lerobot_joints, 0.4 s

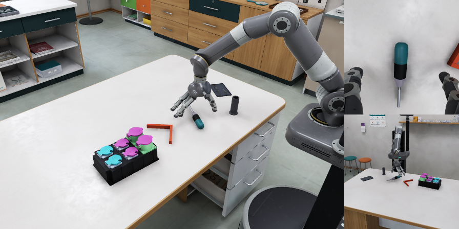R joints -30 36 -15 98 -3 55 -61, 596 189 81, 0 0 -100, 54 84 0, 152, tips 0 -93 176, 30 124 157, 0 90 178, -30 125 157. Torso joints 680. Base. Camera -129 1197 915, 55 -61 -57, -74 -67 1
{"j1.pos": -30.5, "j2.pos": 36.1, "j3.pos": -14.6, "j4.pos": 98.0, "j5.pos": -3.3, "j6.pos": 55.3, "j7.pos": -61.2, "grip.pos": 100, "thumb_x.pos": 0.0, "thumb_y.pos": -92.6, "thumb_z.pos": 175.9, "index_x.pos": 30.3, "index_y.pos": 124.3, "index_z.pos": 157.0, "middle_x.pos": 0.0, "middle_y.pos": 90.0, "middle_z.pos": 178.0, "ring_x.pos": -30.3, "ring_y.pos": 124.7, "ring_z.pos": 156.8, "t1.pos": 679.6, "forward.pos": 0.0, "left.pos": 0.0, "turn_left.pos": 0.0}

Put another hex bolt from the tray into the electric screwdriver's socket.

{"j1.pos": -29.5, "j2.pos": 36.1, "j3.pos": -15.1, "j4.pos": 98.4, "j5.pos": -2.7, "j6.pos": 55.1, "j7.pos": -60.5, "grip.pos": 88, "thumb_x.pos": 0.0, "thumb_y.pos": -80.7, "thumb_z.pos": 175.9, "index_x.pos": 30.3, "index_y.pos": 124.3, "index_z.pos": 156.6, "middle_x.pos": 0.0, "middle_y.pos": 75.9, "middle_z.pos": 178.2, "ring_x.pos": -30.3, "ring_y.pos": 124.8, "ring_z.pos": 156.6, "t1.pos": 679.6, "forward.pos": 0.0, "left.pos": 0.0, "turn_left.pos": 0.0}
